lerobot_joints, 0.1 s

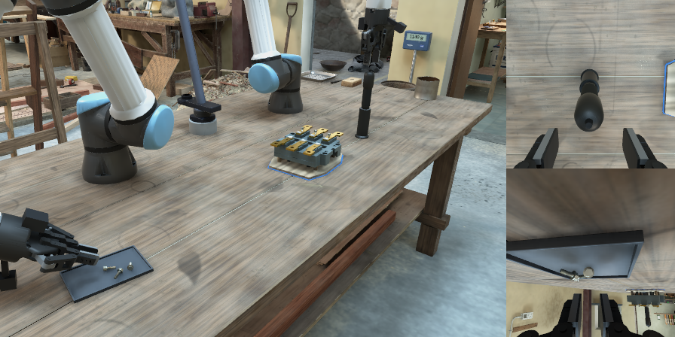R joints -73 28 109 86 55 25, 428 -701 51, 36 77 -52, -91 42 0, 16. L joints -7 -13 112 99 90 -7, 463 331 278, 0 0 -100, 0 -100 0, 56. Camera 1072 -979 520, -59 69 -42, 76 65 1
{"right_j1.pos": -72.9, "right_j2.pos": 27.7, "right_j3.pos": 108.9, "right_j4.pos": 85.6, "right_j5.pos": 55.0, "right_j6.pos": 24.8, "right_grip.pos": 19, "left_j1.pos": -6.6, "left_j2.pos": -13.3, "left_j3.pos": 111.9, "left_j4.pos": 98.7, "left_j5.pos": 90.0, "left_j6.pos": -6.6, "left_grip.pos": 66}

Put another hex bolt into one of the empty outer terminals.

{"right_j1.pos": -72.0, "right_j2.pos": 28.5, "right_j3.pos": 111.0, "right_j4.pos": 89.1, "right_j5.pos": 53.9, "right_j6.pos": 25.9, "right_grip.pos": 19, "left_j1.pos": -6.6, "left_j2.pos": -13.2, "left_j3.pos": 111.9, "left_j4.pos": 98.7, "left_j5.pos": 90.0, "left_j6.pos": -6.6, "left_grip.pos": 66}
